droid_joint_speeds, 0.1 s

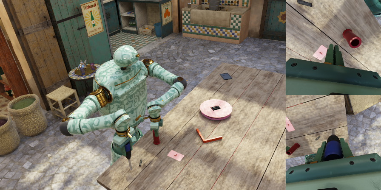R joints 120 73 -96 107 144 -126 79, 446 -397 283, 0 0 -100, 1 -100 0, 37. L joints 93 -3 -92 92 118 -108 158, 394 -93 136, 0 0 -100, -47 88 0, 3. Torso joints 274. Base. Camera 1147 -965 1173, -58 61 -54, 77 63 -11

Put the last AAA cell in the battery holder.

[-0.02, -0.02, 0.00, -0.03, -0.01, 0.01, -0.03, 0.81, -0.01, -0.01, 0.00, -0.04, 0.00, 0.00, -0.03, 0.94, 0.000, 0.005, -0.216, 0.00]
